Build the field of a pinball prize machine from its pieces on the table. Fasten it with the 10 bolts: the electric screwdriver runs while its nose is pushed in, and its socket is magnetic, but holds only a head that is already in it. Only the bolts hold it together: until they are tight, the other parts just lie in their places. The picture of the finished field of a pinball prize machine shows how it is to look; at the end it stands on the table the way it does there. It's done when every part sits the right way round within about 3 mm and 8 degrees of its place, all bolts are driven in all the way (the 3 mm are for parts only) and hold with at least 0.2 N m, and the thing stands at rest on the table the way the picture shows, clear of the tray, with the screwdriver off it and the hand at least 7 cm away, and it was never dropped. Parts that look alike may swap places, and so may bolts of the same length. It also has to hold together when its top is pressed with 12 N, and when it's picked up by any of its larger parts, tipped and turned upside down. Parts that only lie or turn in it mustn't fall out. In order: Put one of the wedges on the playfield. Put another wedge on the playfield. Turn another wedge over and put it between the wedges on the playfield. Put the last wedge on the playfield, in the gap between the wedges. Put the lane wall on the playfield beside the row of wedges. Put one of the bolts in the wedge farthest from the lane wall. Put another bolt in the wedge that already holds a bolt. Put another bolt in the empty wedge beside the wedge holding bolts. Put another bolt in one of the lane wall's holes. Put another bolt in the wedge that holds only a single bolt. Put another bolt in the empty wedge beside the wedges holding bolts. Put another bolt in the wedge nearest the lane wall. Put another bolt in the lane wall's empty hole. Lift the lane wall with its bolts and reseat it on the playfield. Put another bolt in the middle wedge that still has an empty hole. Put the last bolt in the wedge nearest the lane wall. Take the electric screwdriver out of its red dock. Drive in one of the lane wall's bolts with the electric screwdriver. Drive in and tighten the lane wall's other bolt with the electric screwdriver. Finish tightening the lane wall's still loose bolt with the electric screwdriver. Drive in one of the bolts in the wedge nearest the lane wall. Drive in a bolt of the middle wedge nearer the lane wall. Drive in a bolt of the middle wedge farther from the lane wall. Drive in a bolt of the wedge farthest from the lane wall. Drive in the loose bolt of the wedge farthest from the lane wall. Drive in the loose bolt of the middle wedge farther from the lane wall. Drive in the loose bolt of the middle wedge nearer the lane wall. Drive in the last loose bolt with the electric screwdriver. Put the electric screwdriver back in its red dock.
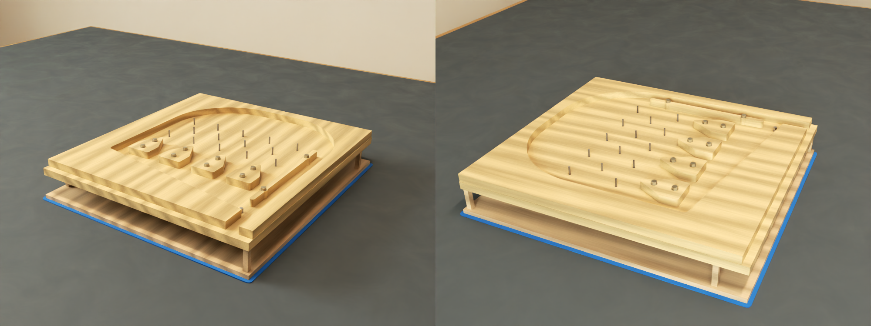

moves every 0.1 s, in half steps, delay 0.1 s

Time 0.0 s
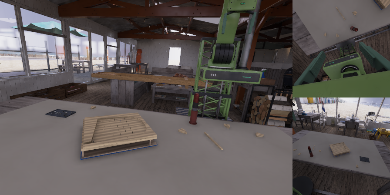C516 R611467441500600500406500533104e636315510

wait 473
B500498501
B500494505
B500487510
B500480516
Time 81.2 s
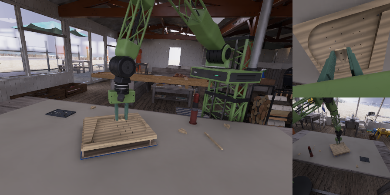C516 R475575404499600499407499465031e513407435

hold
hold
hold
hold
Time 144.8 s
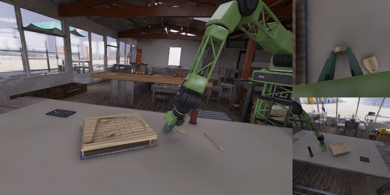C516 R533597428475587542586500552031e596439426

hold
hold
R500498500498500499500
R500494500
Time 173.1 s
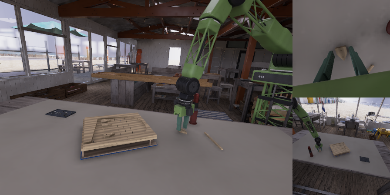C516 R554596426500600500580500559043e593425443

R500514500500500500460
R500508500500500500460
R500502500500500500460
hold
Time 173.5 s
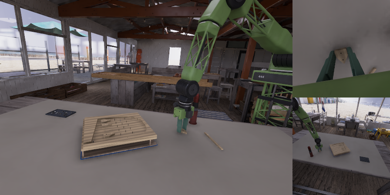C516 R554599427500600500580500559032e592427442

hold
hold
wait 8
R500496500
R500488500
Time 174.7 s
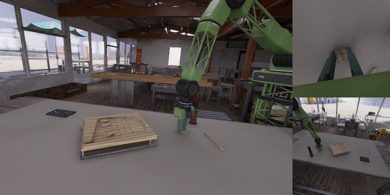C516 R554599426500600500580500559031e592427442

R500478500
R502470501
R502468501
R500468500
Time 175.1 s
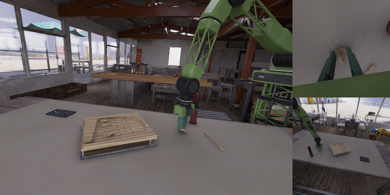C516 R554595427500600500580501559031e594424443

R500478500
hold
hold
R498500499
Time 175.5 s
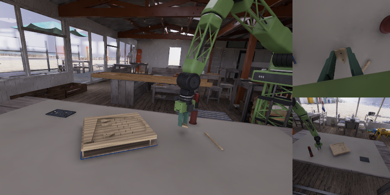C516 R554590427500600500580500559031e595420444

hold
hold
B506495503
B517487510
B529477518
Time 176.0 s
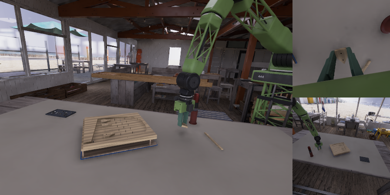C516 R553590426499600500580501560031e595420443

B537470522
B539469523
B534472521
B523479515
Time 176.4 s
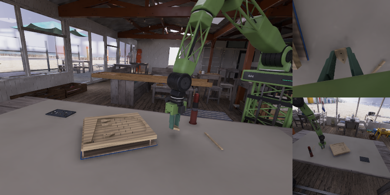C516 R539591417500600500576500565031e581420438

B511490507
hold
hold
hold
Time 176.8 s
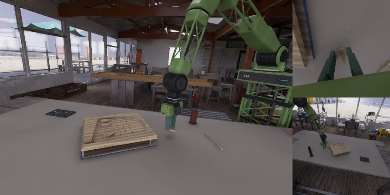C516 R535590414500600500575500566031e575420435

hold
hold
hold
hold
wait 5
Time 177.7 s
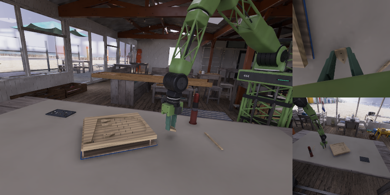C516 R535590415500600500575500566031e575420435

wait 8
R494492498500498500500
R485482497500494500500
R470470495500486500500
R457466493500480500500
R440464490500474500500
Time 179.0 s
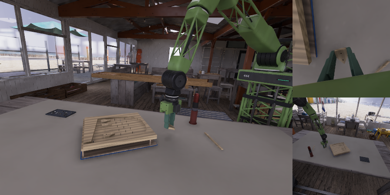C516 R532587414500600500571500570031e575418436

R429464488500470500500
R422468485500466500500
R419474486500464500500
R416482486500464500500
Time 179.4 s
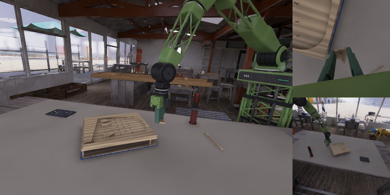C516 R518579411500600500555500584031e574418439

R414486485500464500500
R417490484499462502500
R417494484499462502500
R417496484499464502500
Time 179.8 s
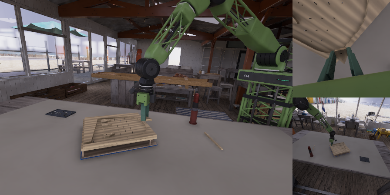C516 R500576408501600500530500595031e570426441

R414500485500464500500
R416504486500464500500
R416506486499464502500
R417514484499464502500
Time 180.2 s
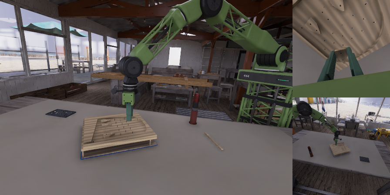C516 R482575405501600500503500600031e565440441

R419520486500464500500
R426530485500468500500
R435532486499472502500
R450532489499478502500
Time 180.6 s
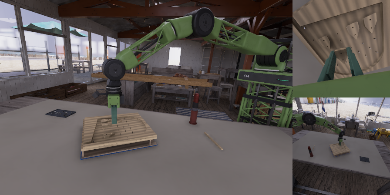C516 R465579402501600501477500597031e559462442

R462532492499484502500
R478524498499492502500
R491510499500496500500
hold
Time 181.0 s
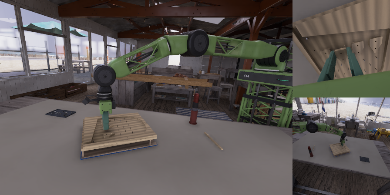C516 R457585401501600500465500594031e557482442

hold
hold
hold
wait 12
R500504500
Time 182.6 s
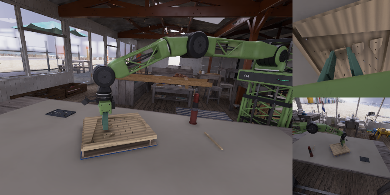C516 R457585401501600500465500594031e557484442

R500508500
R502512501
R502512501
R500512500
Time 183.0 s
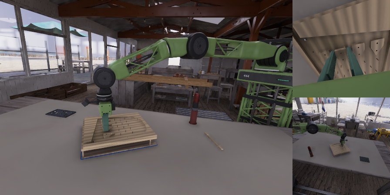C516 R457587401501600501465500594031e557485442

R500510500
R500508500
R500506500
hold
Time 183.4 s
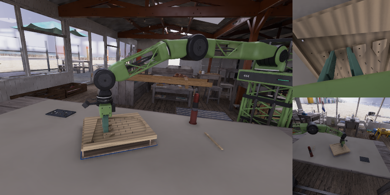C516 R457589401501600500465500594031e557486442

hold
hold
R500502500501500498500
hold
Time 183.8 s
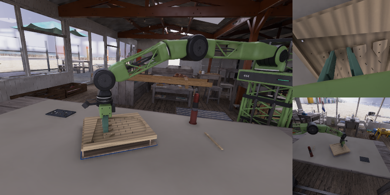C516 R457589401501600500465500594031e557487442

hold
hold
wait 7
R500502500500500500514
R500502500500500500505
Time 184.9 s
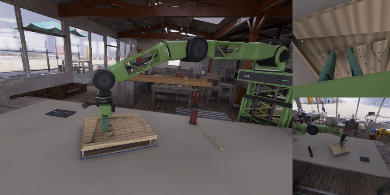C516 R457589401501600501465500594031e557488442

hold
hold
hold
hold
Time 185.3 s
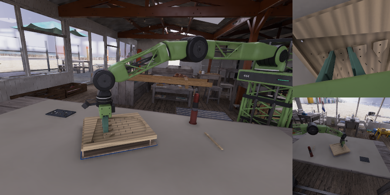C516 R457589401501600501465500594036e557488442

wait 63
R500496500
R500486500
R500472500
R500458500
R502454501
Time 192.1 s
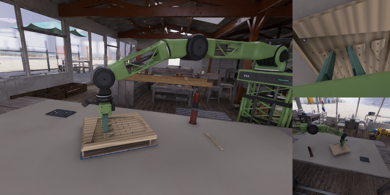C516 R457586401501600501465500594036e557485442

R502456501
R500466500
hold
hold
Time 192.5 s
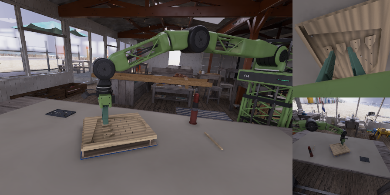C516 R457577401501600501465500594036e557477442

R500500500
hold
hold
B496503501
B489510502
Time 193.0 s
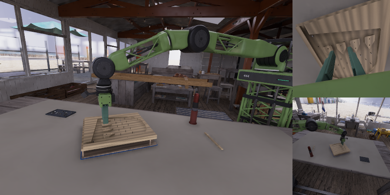C516 R457577401501600501465500594036e557477442

B479520503
B470528505
B462535507
B457540508
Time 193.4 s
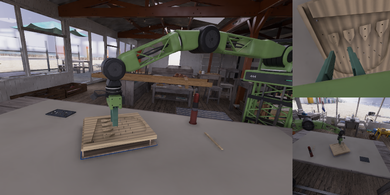C516 R472577395502600501464500593036e569477438

B454544508
B454545508
B456543508
B460539508
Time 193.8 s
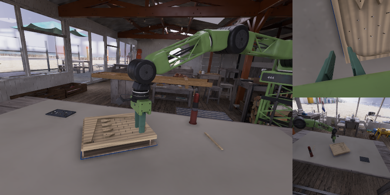C516 R501577382501600501461500592036e596477428

B467533506
B475526505
B484517503
B492507501
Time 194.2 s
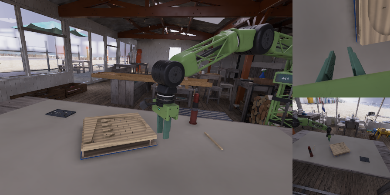C516 R521577373501600501460500592036e618477421

hold
hold
hold
hold
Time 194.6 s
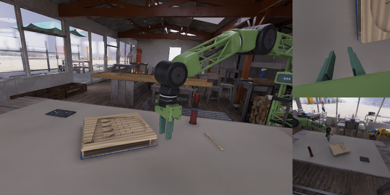C516 R522577373501600501460500592036e620477420

hold
hold
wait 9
R502500501500500500483
R506502506500496500500
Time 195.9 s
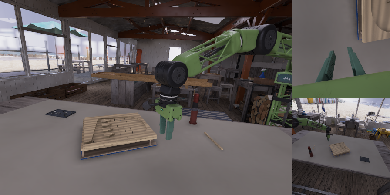C516 R523577373501600501460500592036e621477420

R510502514500490500500
R516504523500482500500
R522508529500476500500
R530508534500472500500
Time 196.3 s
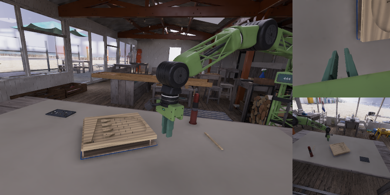C516 R525578376501600501453500588019e621470421

R536510540500468500500
R537508543500464500500
R537510546500462500500
R538512544500462500500
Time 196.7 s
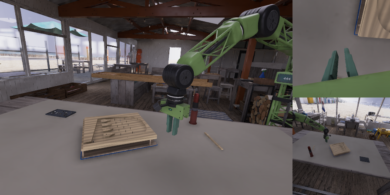C516 R532580384501600501434500575019e621457424

R538510544500464500500
R537512546498464499500
R537510546498462499500
R537512546500462500500
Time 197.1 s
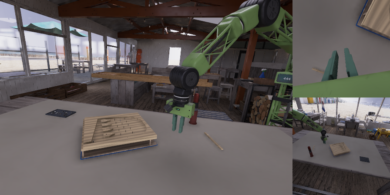C516 R540582393500600501416500554019e622446428

R537510543500464500500
R538512544500464500500
R537510546500464500500
R538510544500464500500
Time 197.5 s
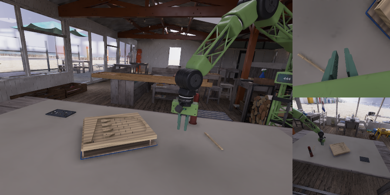C516 R548585403500600500404500529019e622438433

R538512544500464500500
R535512542500466500500
R531508537500470500500
R525508531501474498500
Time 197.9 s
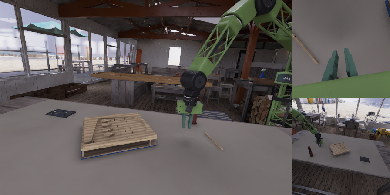C516 R556587413499600500400499503019e623432437

R519506522501480498500
R510504514500490500500
hold
hold
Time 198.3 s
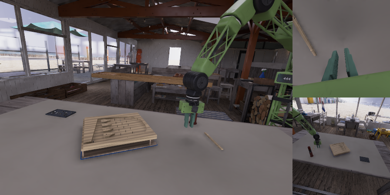C516 R560589418499600500401499488019e622430440

hold
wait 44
R503500499
R516502501
R531504503500498500500
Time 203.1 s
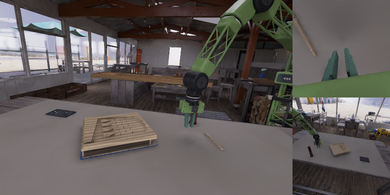C516 R560589418499600500401499489019e623430440

R547504504
R558506506
R567508507
R567510507
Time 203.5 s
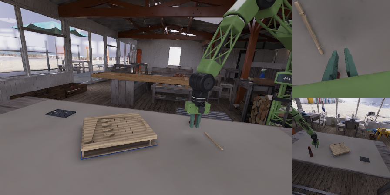C516 R569590418499600500401499488019e624426439

R563510505
R557512504
R541518503
R524524504
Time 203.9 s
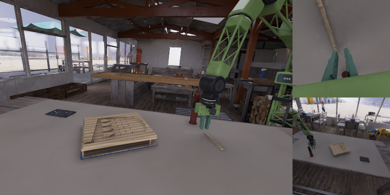C516 R582592420499600500401499488019e627423437

R511528502
R504528500
R500522500
R500518500501500498481
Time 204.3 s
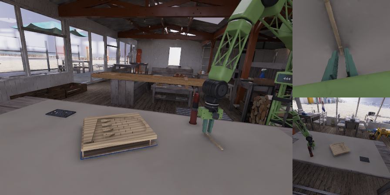C516 R586597420499600500401499488019e626426436

hold
hold
hold
hold
